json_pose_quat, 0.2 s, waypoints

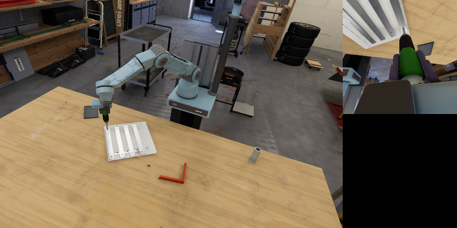R 580 -336 957, -24 -13 -96, 51 -86 -1, 33. Base. Camera 1406 257 1691, -79 -20 -58, -33 93 12
{"arm": {"position": [0.580, -0.336, 0.957], "rotation": [0.033, 0.954, 0.263, -0.137], "gripper": 0.033}, "base": [0.000, 0.000, 0.000]}

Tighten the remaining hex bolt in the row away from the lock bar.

{"arm": {"position": [0.578, -0.337, 0.955], "rotation": [0.032, 0.956, 0.263, -0.129], "gripper": 0.000}}
